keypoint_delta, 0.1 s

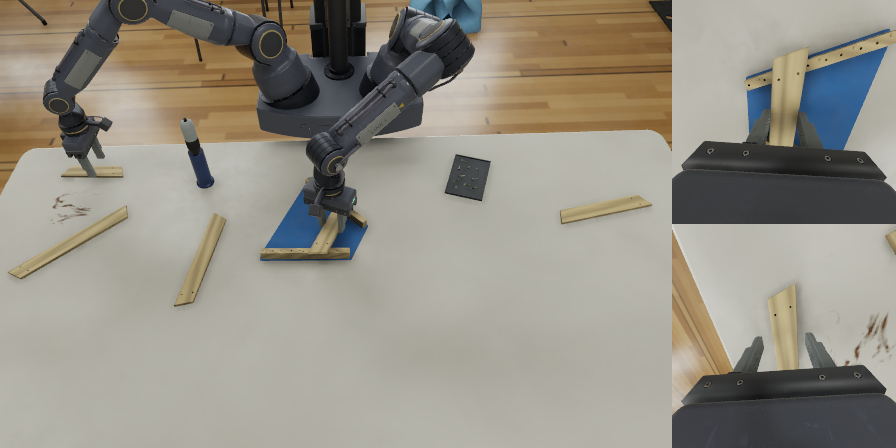R -692 978 1032, 0 100 0, -4 0 -100, 60. L -44 954 781, 1 100 0, -92 0 40, 38. Base. Camera 1011, -3 77 63, 100 4 0

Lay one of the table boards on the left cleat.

R500500500 L501502499505501499494501503 B500500500
